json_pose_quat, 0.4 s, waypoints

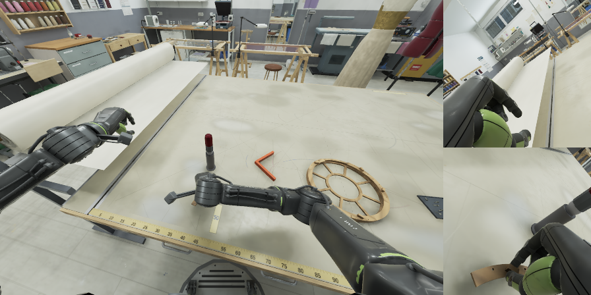R 390 76 819, 0 0 -100, 97 23 0, 0, tips 15 38 124, 16 57 125, 6 44 67, -10 41 59, -21 41 54. L 533 328 1037, 57 3 -82, -82 -4 -57, 10, tips 15 -29 124, 15 -64 125, 7 -44 74, -10 -40 66, -22 -39 59. Base. Head 0 45. Camera 103 3 1365, 71 0 -71, 0 -100 0
{"right": {"position": [0.390, 0.076, 0.819], "rotation": [0.000, -0.620, -0.785, -0.002], "gripper": 0.000, "thumb": [0.015, 0.038, 0.124], "index": [0.016, 0.057, 0.125], "middle": [0.006, 0.044, 0.067], "ring": [-0.010, 0.041, 0.059], "little": [-0.021, 0.041, 0.054]}, "left": {"position": [0.533, 0.328, 1.037], "rotation": [0.219, -0.689, 0.659, -0.207], "gripper": 0.010, "thumb": [0.015, -0.029, 0.124], "index": [0.015, -0.064, 0.125], "middle": [0.007, -0.044, 0.074], "ring": [-0.010, -0.040, 0.066], "little": [-0.022, -0.039, 0.059]}, "base": [0.000, 0.000, 0.000], "head": [0.001, 0.787]}

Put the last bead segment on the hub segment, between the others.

{"right": {"position": [0.391, 0.074, 0.822], "thumb": [0.016, 0.042, 0.123], "index": [0.017, 0.052, 0.124], "ring": [-0.011, 0.041, 0.059]}, "left": {"index": [0.015, -0.065, 0.125], "ring": [-0.010, -0.040, 0.065]}}
